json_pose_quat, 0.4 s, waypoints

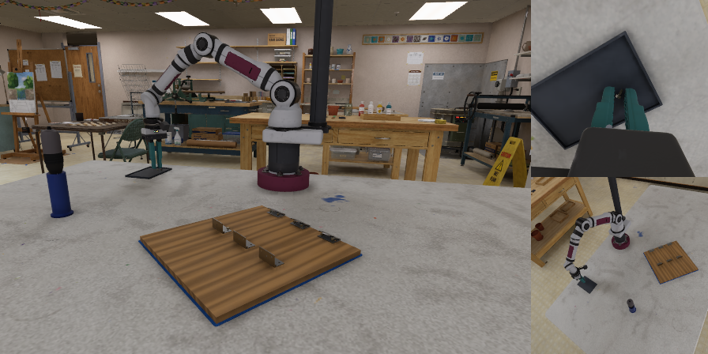R -55 -487 24, 0 0 -100, -79 61 0, 11. Camera 1015 151 295, -95 -20 -26, -21 98 2
{"arm": {"position": [-0.055, -0.487, 0.024], "rotation": [0.002, 0.443, -0.897, -0.002], "gripper": 0.011}}

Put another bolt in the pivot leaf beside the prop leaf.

{"arm": {"position": [-0.055, -0.488, 0.018]}}
